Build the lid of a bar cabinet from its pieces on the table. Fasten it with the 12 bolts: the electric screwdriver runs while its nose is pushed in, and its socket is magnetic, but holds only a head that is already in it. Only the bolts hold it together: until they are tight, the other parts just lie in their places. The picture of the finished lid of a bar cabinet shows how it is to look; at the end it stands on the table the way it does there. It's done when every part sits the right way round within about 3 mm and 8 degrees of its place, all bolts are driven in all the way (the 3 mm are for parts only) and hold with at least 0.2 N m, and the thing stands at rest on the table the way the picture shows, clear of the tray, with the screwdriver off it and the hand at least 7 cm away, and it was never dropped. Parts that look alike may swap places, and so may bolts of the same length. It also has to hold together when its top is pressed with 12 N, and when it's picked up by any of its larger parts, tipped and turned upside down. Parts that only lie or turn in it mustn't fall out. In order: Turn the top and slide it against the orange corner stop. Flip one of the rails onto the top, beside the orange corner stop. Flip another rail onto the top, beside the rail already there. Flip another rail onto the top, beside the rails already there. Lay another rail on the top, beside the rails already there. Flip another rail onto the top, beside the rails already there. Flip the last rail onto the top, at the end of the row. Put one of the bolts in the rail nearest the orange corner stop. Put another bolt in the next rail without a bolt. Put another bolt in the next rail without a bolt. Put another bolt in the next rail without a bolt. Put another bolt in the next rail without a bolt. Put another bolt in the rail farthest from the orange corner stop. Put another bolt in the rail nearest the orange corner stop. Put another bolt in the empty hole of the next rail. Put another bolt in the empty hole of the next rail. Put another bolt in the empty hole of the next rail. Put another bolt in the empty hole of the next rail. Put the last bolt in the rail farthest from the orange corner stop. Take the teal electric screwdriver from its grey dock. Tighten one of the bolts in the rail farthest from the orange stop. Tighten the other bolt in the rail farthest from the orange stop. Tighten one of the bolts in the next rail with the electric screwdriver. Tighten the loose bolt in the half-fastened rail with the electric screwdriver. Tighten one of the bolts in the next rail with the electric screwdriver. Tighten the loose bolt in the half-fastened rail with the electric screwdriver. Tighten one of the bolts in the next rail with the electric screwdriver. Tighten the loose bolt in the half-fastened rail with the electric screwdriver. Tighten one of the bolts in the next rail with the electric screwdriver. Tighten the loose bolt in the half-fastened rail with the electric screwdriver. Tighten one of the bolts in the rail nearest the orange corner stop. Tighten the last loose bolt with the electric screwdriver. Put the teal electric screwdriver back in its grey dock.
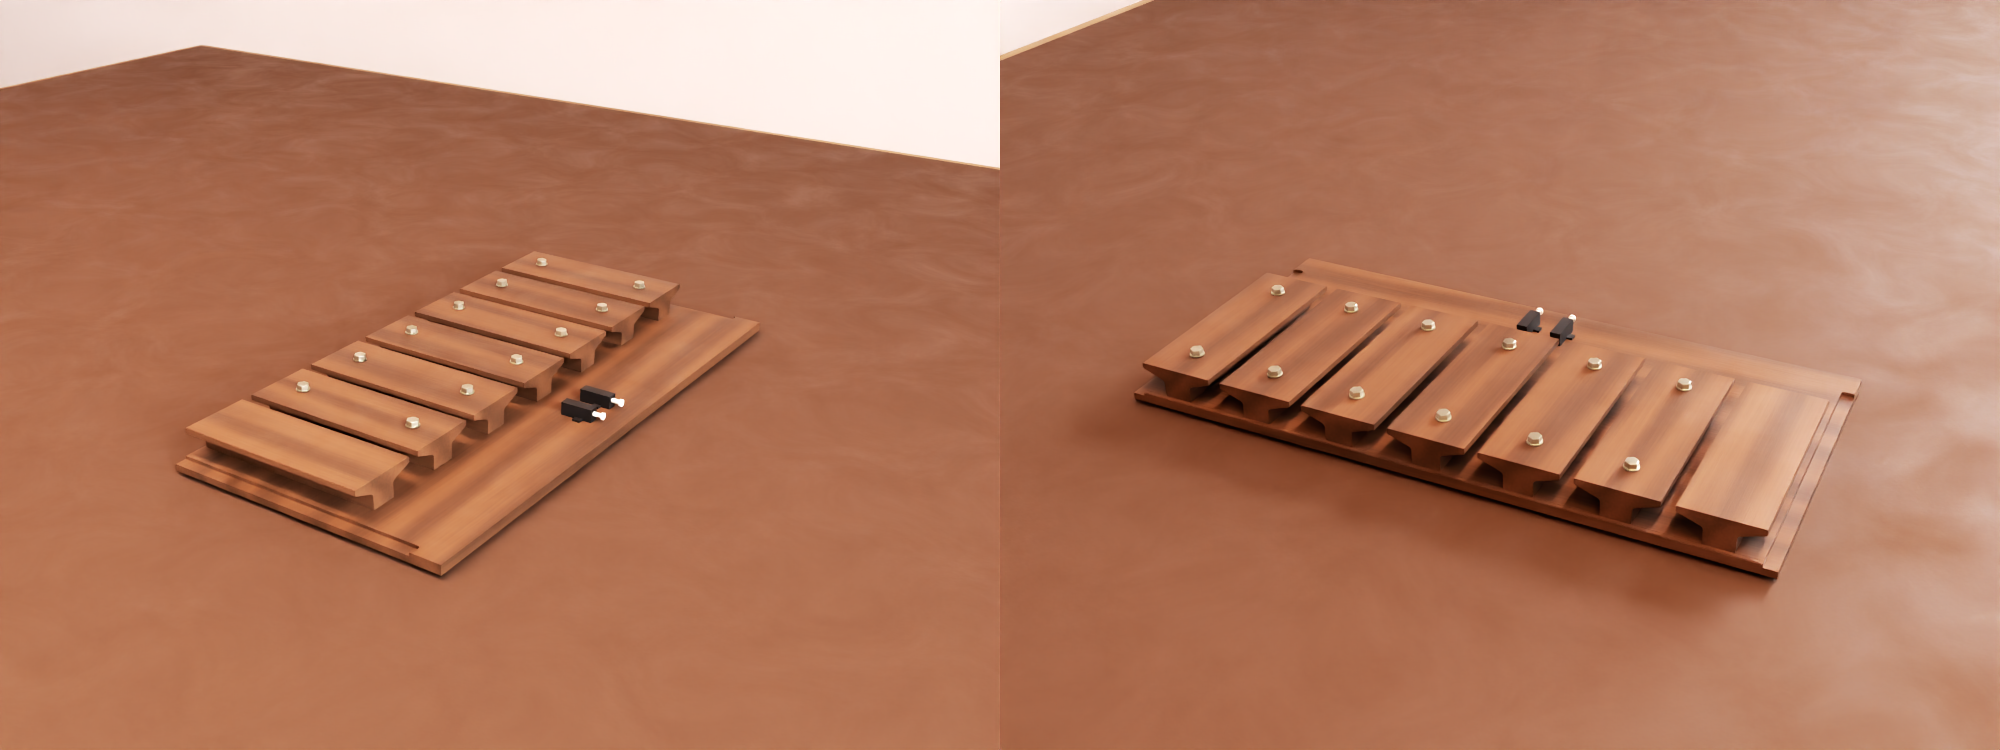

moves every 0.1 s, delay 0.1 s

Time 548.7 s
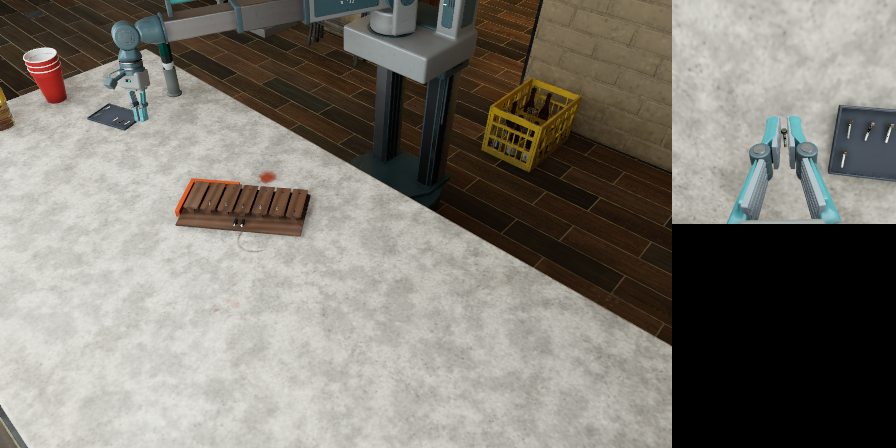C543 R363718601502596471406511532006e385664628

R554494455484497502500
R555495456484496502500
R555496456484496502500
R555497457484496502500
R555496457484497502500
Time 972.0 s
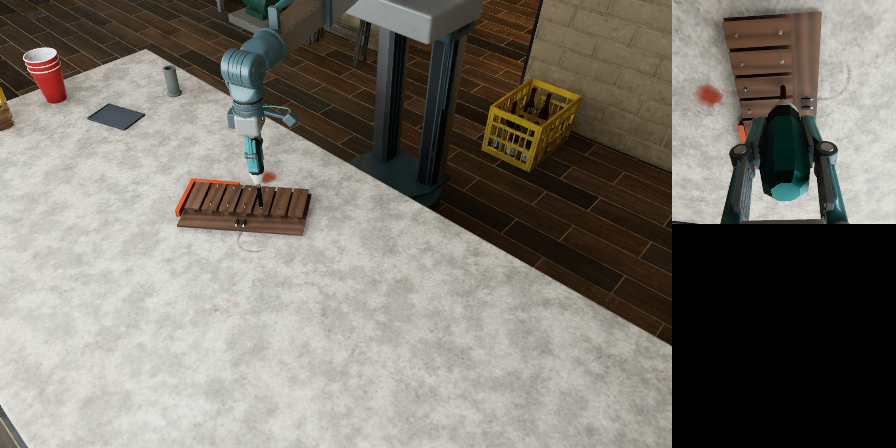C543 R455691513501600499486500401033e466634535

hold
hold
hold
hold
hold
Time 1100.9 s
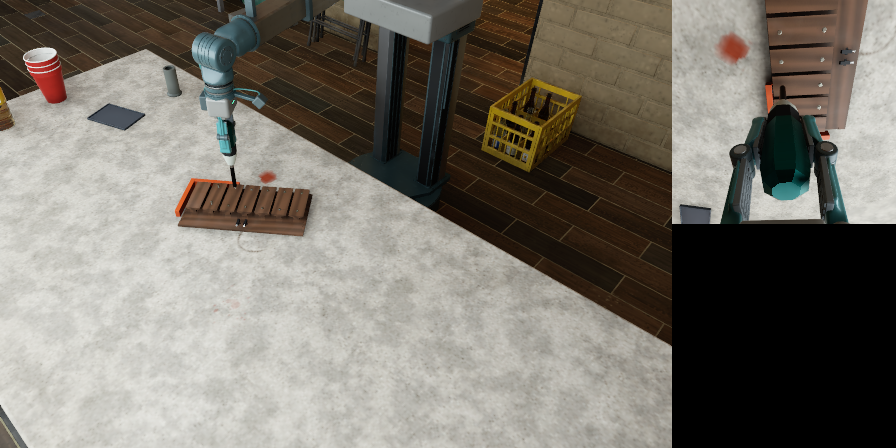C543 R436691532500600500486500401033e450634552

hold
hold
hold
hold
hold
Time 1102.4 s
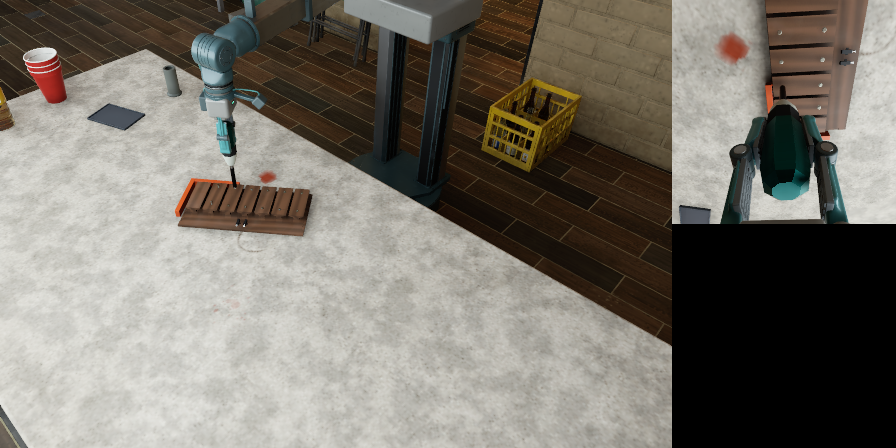C543 R436691532501600500486500401033e450634552

R500505500
hold
hold
R500504500
R500505500
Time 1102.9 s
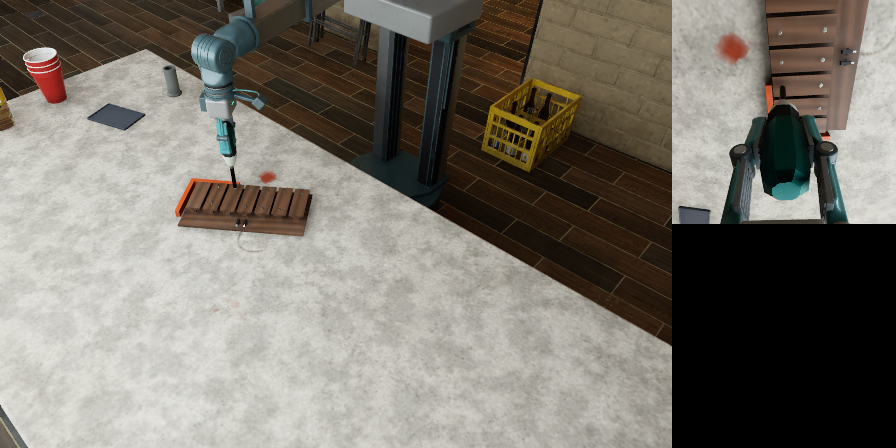C543 R436692532501600500486500401033e450635552

hold
hold
R500505500
hold
R500506500
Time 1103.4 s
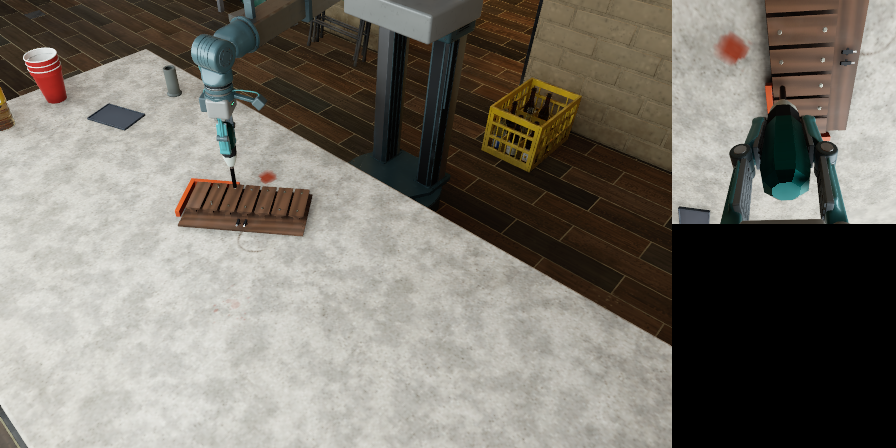C543 R436692532501600499486500401033e450635552

hold
R500506500
hold
R500506500
hold
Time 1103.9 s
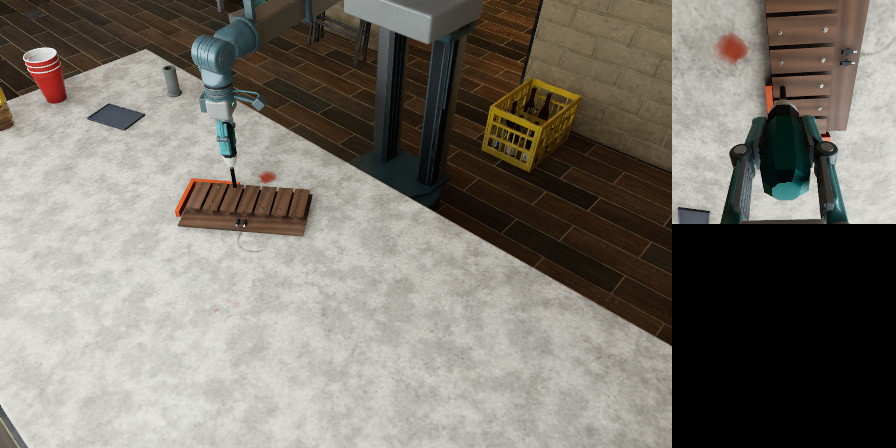C543 R436692532501600499486499401033e450635552

R501506500
R501507500
hold
hold
R500508499
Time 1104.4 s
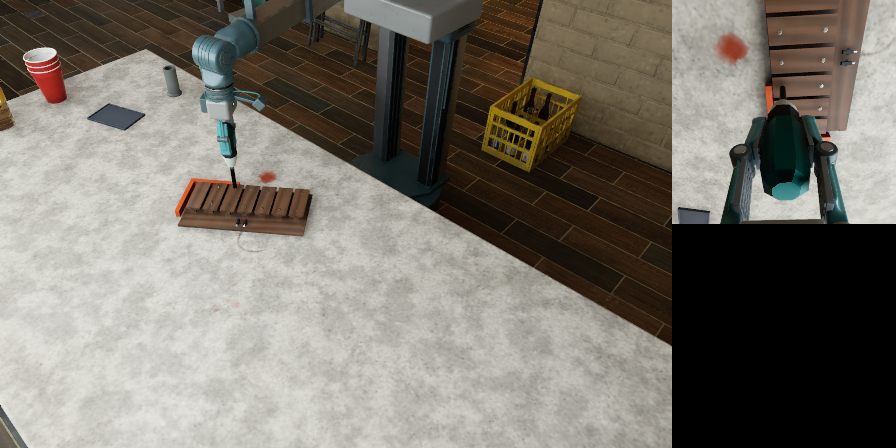C543 R436693532501600499486499401033e450636553

hold
hold
R500508500
R500509500
hold
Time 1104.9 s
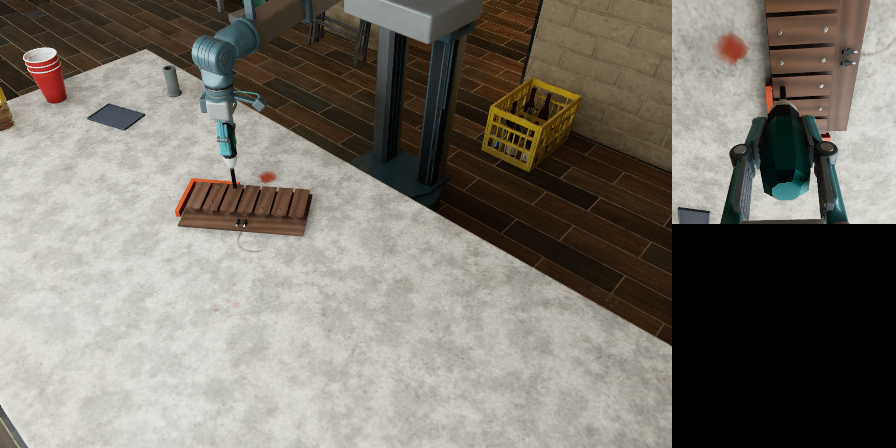C543 R436693532501600499486500401033e450636552

hold
R500510500
hold
R500510499
R500510499
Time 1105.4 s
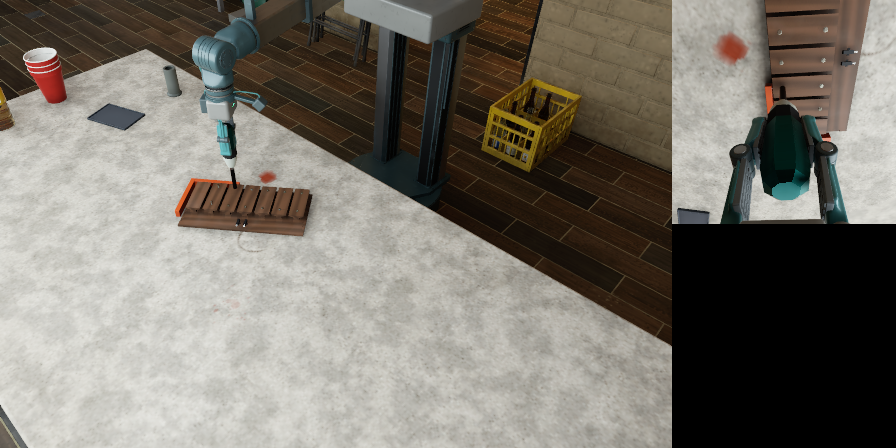C543 R436693532501600499486499401033e450636553

hold
hold
hold
hold
hold
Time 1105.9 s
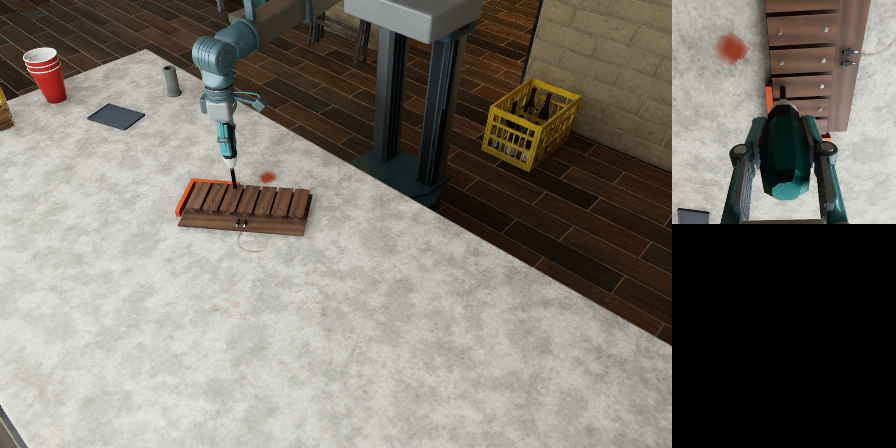C543 R436693532501600499486499401033e450636552

hold
hold
hold
hold
hold
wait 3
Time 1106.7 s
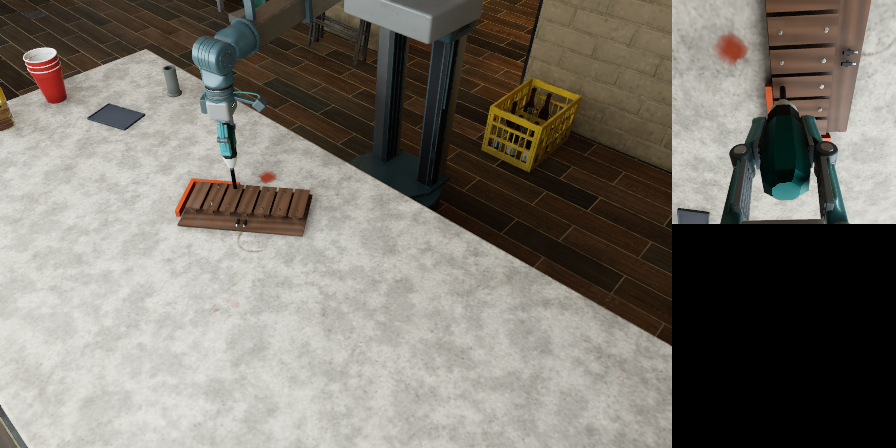C543 R436693532501600499486499401033e450636552

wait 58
R500507500
R501501500500500500500
R498497500500500498500
R490496498501500492500
R482498497503500486500
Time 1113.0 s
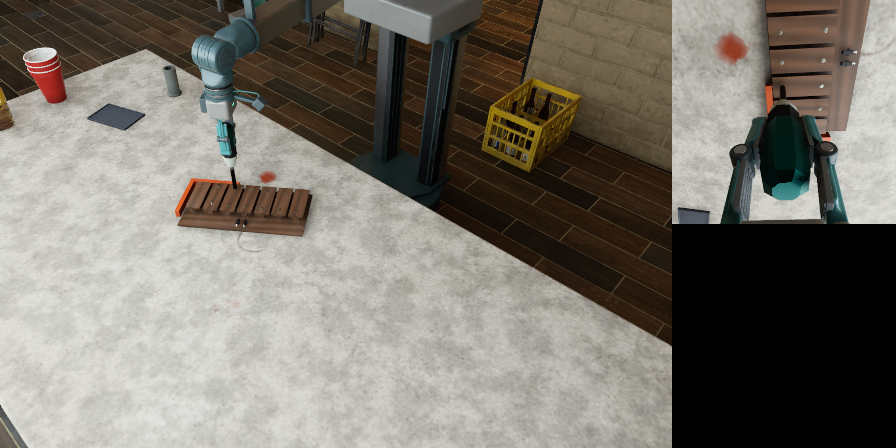C543 R436692532501600499486499401033e450636553

R476501495504500481500
R474502495504500480500
R475504496504500480500
R475506496504500480500
R475508496504501479500
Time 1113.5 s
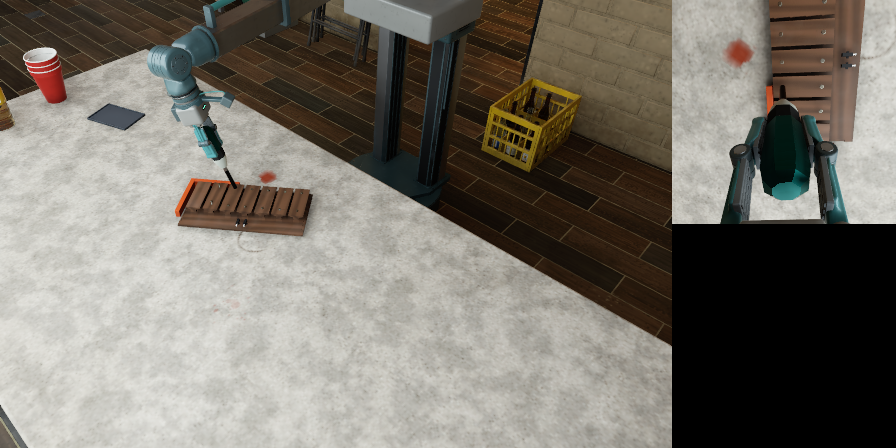C543 R426693530529596505488509401033e428638547

R478507496504500482500
R485504497503500489500
R493500499
R498497499
R499495500
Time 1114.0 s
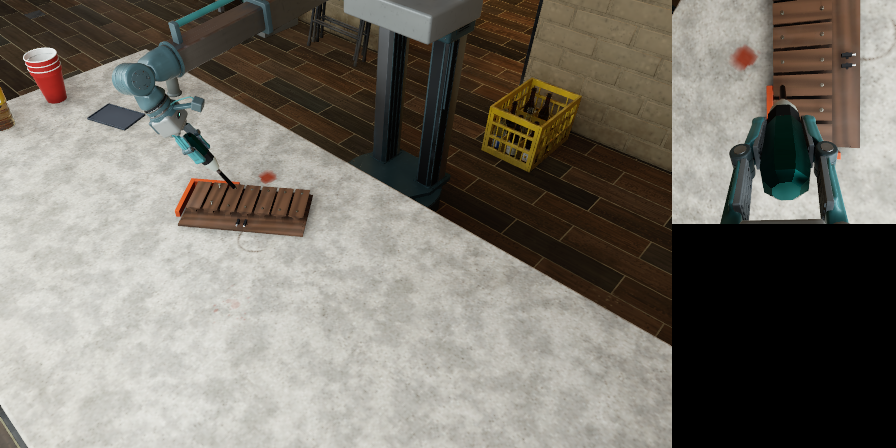C543 R419695529547588509490515402033e409644542

hold
hold
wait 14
R501495501499500501500
R502488501499500504500
R504481503498500510500
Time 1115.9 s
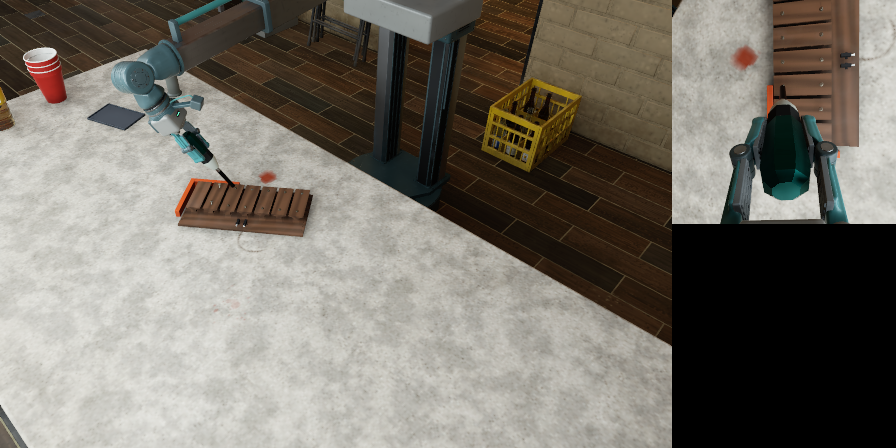C543 R419694529547588508490515402033e410642543

R507478505497500516500
R509479507496500520500
R510482509495500522500
R510486509495500522500
R510489509495500522500
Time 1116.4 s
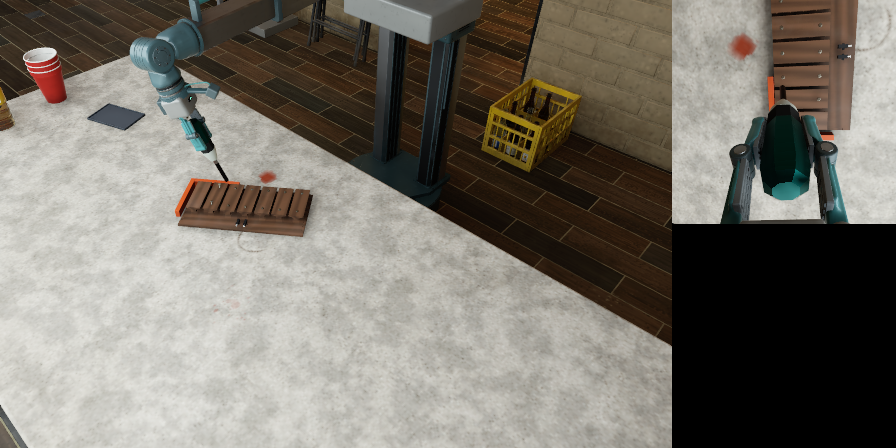C543 R422687531527596505487508401033e423633547

R509494507496500519500
R507500505497500514500
R504502503498500508500
R502502501
hold
